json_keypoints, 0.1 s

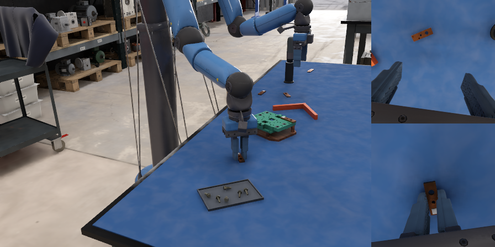R 496 -506 12, 0 0 -100, -79 -61 0, 16. L 512 147 150, 0 0 -100, 0 100 0, 94. Base. Camera 877 -1463 559, -47 79 -39, 87 49 -6
{"right": {"points": [495.6, -505.8, 132.1, 510.3, -494.7, 12.1, 481.5, -517.1, 12.0]}, "left": {"points": [511.7, 146.1, 270.1, 511.4, 203.5, 150.3, 511.6, 89.5, 149.8]}, "base": [0.0, 0.0, 0.000]}

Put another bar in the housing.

{"right": {"points": [494.6, -503.8, 137.7, 504.0, -498.6, 17.7, 487.9, -511.1, 17.7]}, "left": {"points": [511.7, 146.1, 269.9, 511.5, 203.5, 150.1, 511.7, 89.5, 149.7]}}
